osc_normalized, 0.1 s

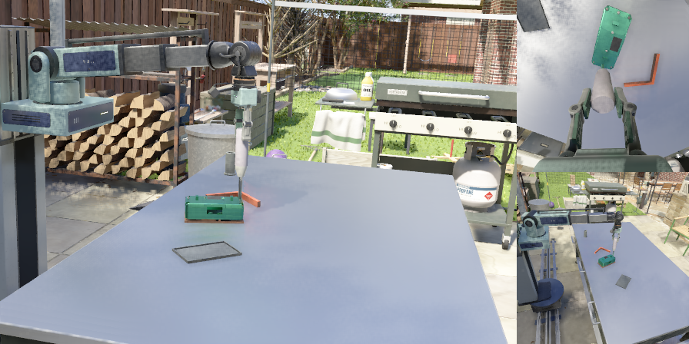R 740 -193 256, 1 0 -100, -61 79 -1, 37. Base. Camera 1143 -1907 555, -20 95 -23, 98 21 5

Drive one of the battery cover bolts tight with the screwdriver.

[0.000, 0.000, 0.000, 0.000, 0.000, 0.000, 0.42, 0.000, 0.000, 0.000]
